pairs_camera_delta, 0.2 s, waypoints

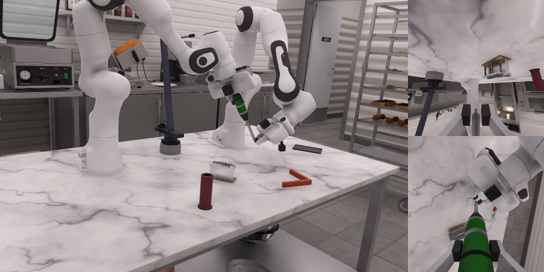R 137 -141 1389, 40 87 30, 78 -15 -61, 35. L 223 20 1445, -80 60 3, 16 25 -95, 14. Camera 1257, 6 -97 -25

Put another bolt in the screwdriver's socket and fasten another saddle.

R: position x=-2 y=-5 z=-2 rotation rx=+0.0 ry=+0.0 rz=-0.1 grip=-35 | L: position x=+5 y=-3 z=+0
